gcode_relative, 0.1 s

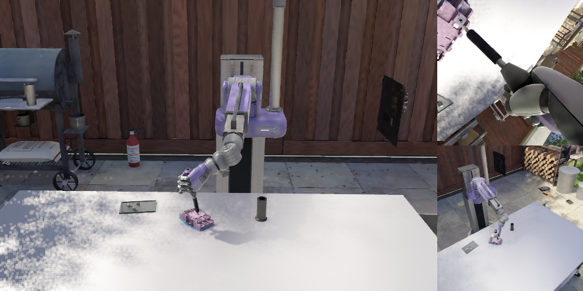R 682 -251 179, -31 -92 -24, 88 -18 -44, 0, tips 36 65 102, 19 31 76, 5 29 74, -8 25 70, -21 27 71. Base. Camera 2134 -52 877, -94 -3 -35, -3 100 0

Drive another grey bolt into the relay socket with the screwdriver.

G91 G1 X0.3 Y-0.2 Z-3.0
